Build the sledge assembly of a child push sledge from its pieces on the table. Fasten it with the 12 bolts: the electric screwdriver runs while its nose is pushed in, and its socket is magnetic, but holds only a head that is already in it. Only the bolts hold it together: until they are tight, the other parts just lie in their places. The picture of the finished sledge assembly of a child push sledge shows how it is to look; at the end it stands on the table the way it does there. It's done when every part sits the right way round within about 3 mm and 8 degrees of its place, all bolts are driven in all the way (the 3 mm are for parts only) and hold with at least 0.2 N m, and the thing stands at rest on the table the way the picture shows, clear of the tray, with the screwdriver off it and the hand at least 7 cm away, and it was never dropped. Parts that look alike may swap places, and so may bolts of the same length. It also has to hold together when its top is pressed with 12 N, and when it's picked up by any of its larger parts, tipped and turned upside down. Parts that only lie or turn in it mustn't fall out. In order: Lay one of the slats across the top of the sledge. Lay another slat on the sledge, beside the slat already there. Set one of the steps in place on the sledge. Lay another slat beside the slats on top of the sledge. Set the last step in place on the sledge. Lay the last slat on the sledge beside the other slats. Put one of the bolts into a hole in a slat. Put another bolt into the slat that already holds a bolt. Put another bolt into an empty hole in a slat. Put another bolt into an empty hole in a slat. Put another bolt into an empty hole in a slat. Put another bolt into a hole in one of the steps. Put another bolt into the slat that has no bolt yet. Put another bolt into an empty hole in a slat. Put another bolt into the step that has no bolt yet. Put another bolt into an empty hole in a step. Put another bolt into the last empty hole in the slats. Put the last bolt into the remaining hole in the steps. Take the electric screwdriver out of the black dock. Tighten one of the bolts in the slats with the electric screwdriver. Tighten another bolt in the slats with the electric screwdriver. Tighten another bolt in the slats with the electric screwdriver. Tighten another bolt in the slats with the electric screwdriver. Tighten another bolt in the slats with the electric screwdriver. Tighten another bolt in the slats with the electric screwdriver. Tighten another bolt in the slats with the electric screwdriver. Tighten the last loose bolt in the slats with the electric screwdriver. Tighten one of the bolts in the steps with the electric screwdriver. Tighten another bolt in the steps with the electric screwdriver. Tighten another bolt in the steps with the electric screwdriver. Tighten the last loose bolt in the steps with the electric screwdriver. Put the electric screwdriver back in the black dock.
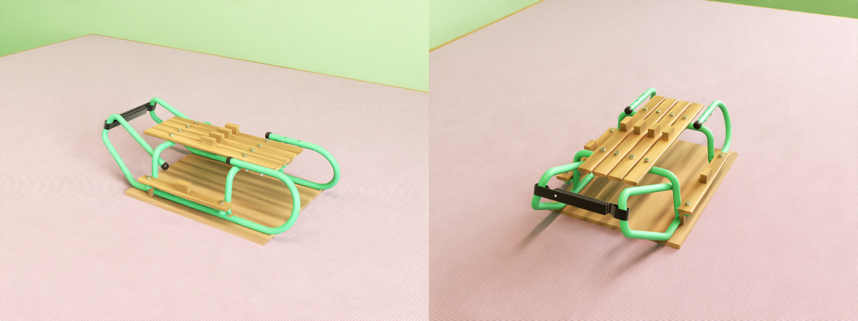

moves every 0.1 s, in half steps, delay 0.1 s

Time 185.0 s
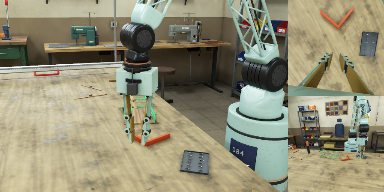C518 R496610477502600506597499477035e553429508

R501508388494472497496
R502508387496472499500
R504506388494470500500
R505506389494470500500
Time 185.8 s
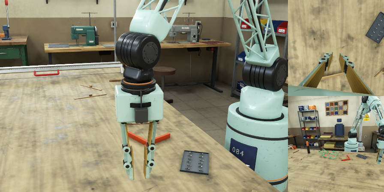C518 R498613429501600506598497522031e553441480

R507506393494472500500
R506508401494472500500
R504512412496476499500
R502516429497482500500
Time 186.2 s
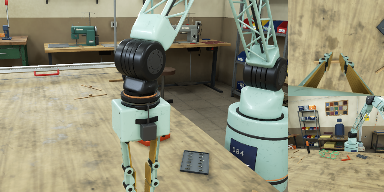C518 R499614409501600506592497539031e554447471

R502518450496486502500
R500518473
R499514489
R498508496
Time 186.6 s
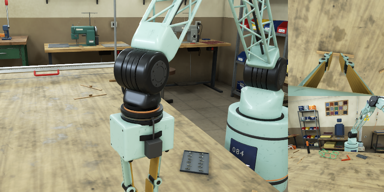C518 R500617398500600506587497549031e553453463

hold
hold
hold
hold
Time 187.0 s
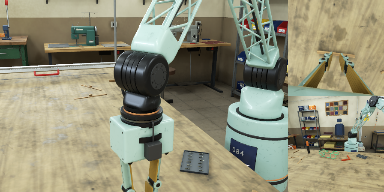C518 R499618398500600504587498549031e553452463

hold
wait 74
R500500500500498500506
R497506506
R492516515500500500505
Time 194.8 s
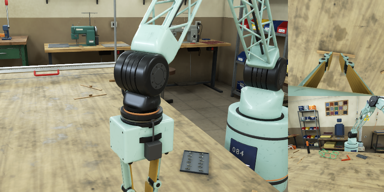C518 R499618398500600504587498549031e553452463

R487526523500500500500
R486536528499498499500
R488538522
R493536510
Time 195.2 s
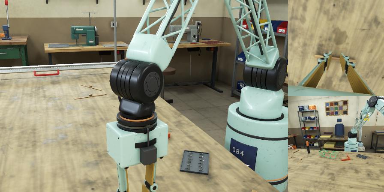C518 R496626403501600504587498550036e549455464

R500524500
R503512497
R504500496
R505494494
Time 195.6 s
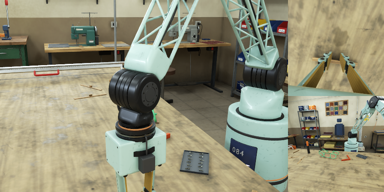C518 R497629403501600504587498550036e547457462

R505492494
R504490493
R505494488
R508498485
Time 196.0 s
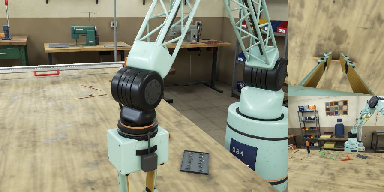C518 R498627401500600504587498550036e549456462

R509502484
R509502484
R511502485
R511500485
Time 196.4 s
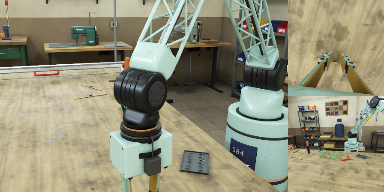C518 R500627397500600504587498550036e550457460

R510500482
R510500482500500500503
R509494484500500500503
R505486486500500500496
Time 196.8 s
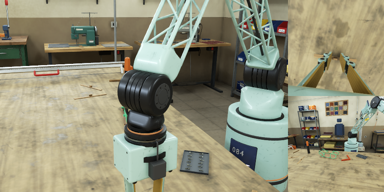C518 R502627394500600504587498550037e552458458

R504484490
R501486496
R500490500
R499494501
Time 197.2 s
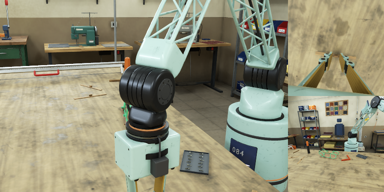C518 R502624393500600504587498550032e553456458

hold
hold
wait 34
R501506501
R500516503499500501500
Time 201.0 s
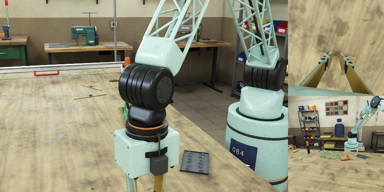C518 R502624393500600504587498550032e553456459

R500524503
R499522501
R499514499500500500477
R500506500
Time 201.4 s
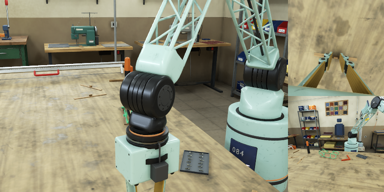C518 R502628393500600504587498550032e552458457

hold
hold
hold
hold
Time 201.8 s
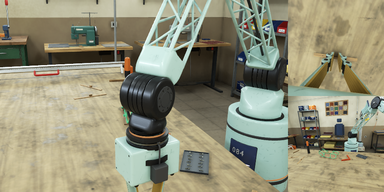C518 R502629393500600504587499550017e552458457

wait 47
R500490503
R499476504
R500460521500506500500
R498452547500514500500
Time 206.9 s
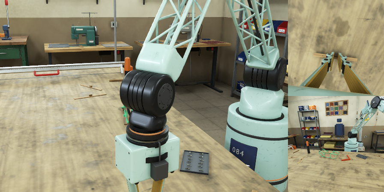C518 R502625394499600504587499550016e553455460

R497458575500520500500
R497476594501524499500
R496488604503526497500
R493488607504526498500
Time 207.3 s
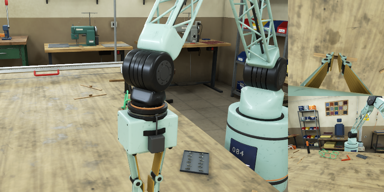C518 R502618411499600502594500535016e554445473

R493486607504528498500
R496490606504528498500
R496492606504526498500
R493492607506526500500
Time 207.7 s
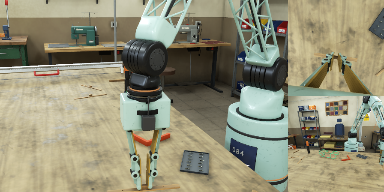C518 R501615434501600502599499515016e554437487

R494490605506528500500
R499488606504528498500
R499488606504528498500
R496490606506528500500
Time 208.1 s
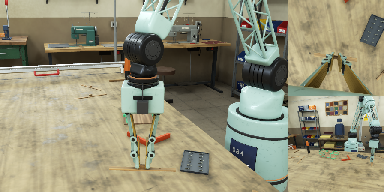C518 R500613455501600502600499497016e554433497

R496490604506528500500
R497490605506526500500
R497490605504526498500
R496492604504528498500
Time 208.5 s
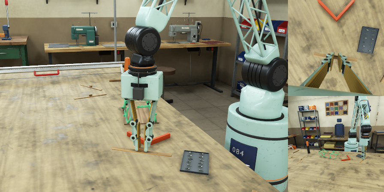C518 R500611477502600502597498476016e554428511

R496492604506528500500
R496492604506528500500
R496488604504528501500
R494490605506526500500
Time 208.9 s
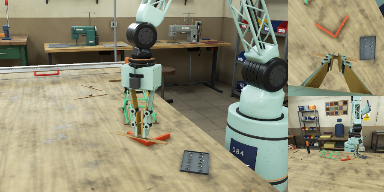C518 R499609503503600501588498453016e555423528

R494490605506526500500
R494490605506528500500
R496490604506528500500
R494490602506528500500
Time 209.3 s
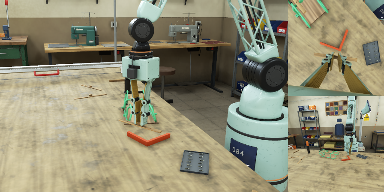C518 R498606525503600500577497436016e557421541

R496488604507528498500
R499486606507526498500
R497488608506526500500
R497490605506528500500
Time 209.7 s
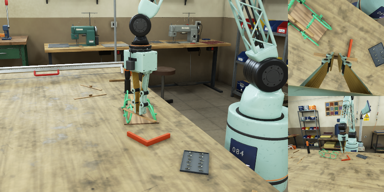C518 R497603548504600499562497422016e559419553

R496492604506528500500
R494492605507528498500
R493492607507526498500
R495492608506526500500
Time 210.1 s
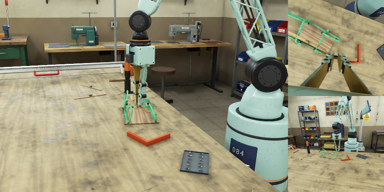C518 R497601570504600498544497410016e560419564

R495492608506528500500
R495490608506528500500
R494496599507526498500
R495504590507522498500
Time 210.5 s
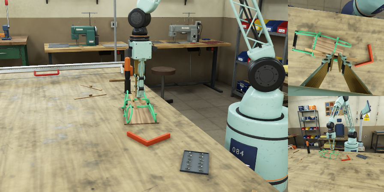C518 R496600590504600498527497404016e561420573

R493522561507514498500
R496538529506506500500
R497540506
R499528499
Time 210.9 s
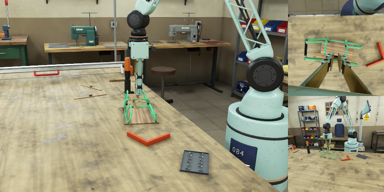C518 R495605603505600499516498401016e555424580

R499514499
R499506499
hold
hold
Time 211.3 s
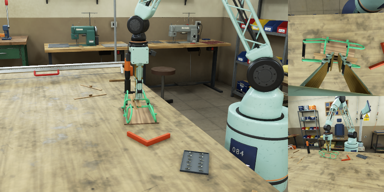C518 R495608603504600500516499401016e554425581

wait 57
R500502500
R500508500
R500514500
R500516500
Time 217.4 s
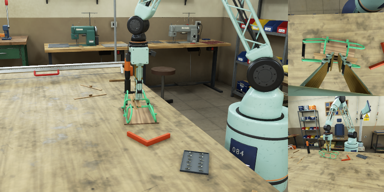C518 R495609603504600500516499401016e552426581

R500512500
R500506500
hold
R501502499
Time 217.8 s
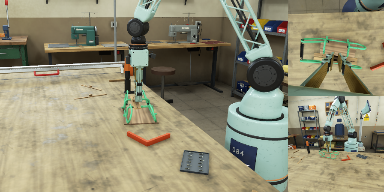C518 R495611603504600500516499401016e551426582

hold
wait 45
R500502500500500500515
R500502500500500500510
hold
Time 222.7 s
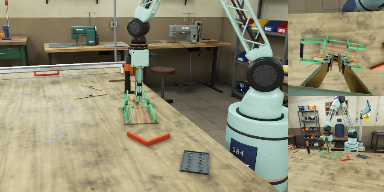C518 R495611603504600500516499401016e551426582

hold
hold
hold
hold
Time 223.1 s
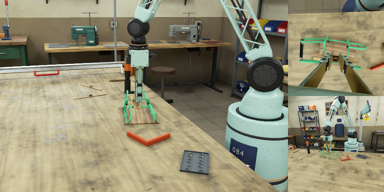C518 R495611603504600500516499401027e551427582

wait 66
R500494500
R500480497
R502468489500496500500
R509462463500486500500
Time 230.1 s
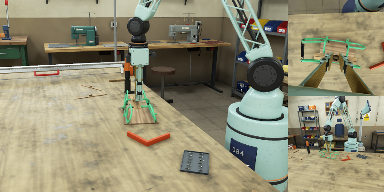C518 R495607602504600500517499402027e554424580

R516468437500476500500
R521486417500468500500
R522504407499464499500
R526510402499464499500
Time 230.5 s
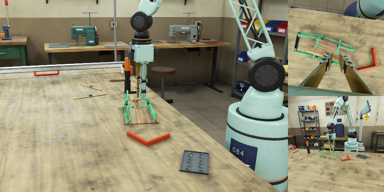C518 R499604585504600502539500408027e560420569

R527508401497464497500
R523508402496462499500
R522510404496462499500
R523508405496464499500
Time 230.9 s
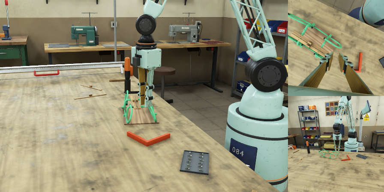C518 R504605567503600504560501420027e561419561

R522506404494464497500
R526506405494464497500
R526506405493464499500
R527508406493464499500
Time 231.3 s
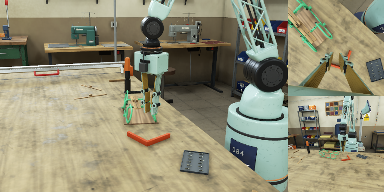C518 R509607546503600505580501439027e562418550

R532508408494462497500
R532506408494462497500
R532506408494464497500
R535508410494464497500
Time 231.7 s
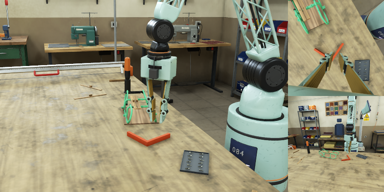C518 R516608524502600506594500467027e565418536

R540508410494464497504
R542508411494464497500
R541506413494464497500
R543506413494462497496
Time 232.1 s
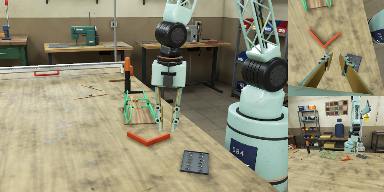C518 R525609505500600506600500494031e569418524

R549506412496462496500
R552506412496464496500
R552504412494464495500
R553504414494464495500
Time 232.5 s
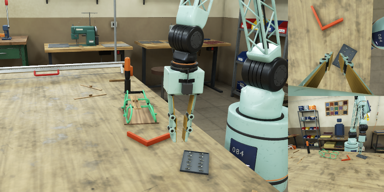C518 R536610486499600507597499522028e574418513

R555506415494464495500
R556506416496464496500
R556506419496462496505
R559508419494462495500
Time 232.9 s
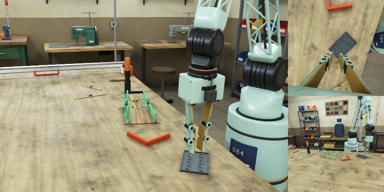C518 R547611469498600507587499548028e581420502

R561510417494464495500
R562508416496464496500
R563506417496464496500
R562506422497464495500
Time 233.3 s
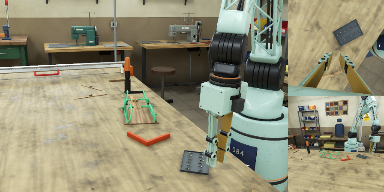C518 R561613451497600506571498570033e588422491

R558508423497464495500
R554508425497466495500
R547508432496470496500
R539512444496476496500
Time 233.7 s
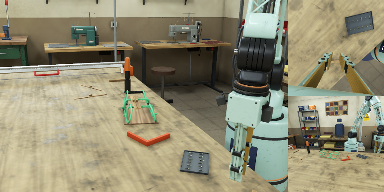C518 R571614437496600506553497585033e593424483

R530514460497482495500
R517516475497490495500
R507514490496496496500
R503508497
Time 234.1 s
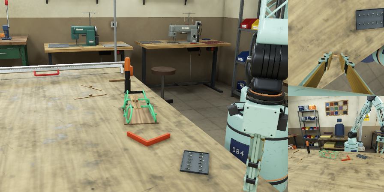C518 R577617429497600505543497590033e596427476

hold
hold
hold
hold
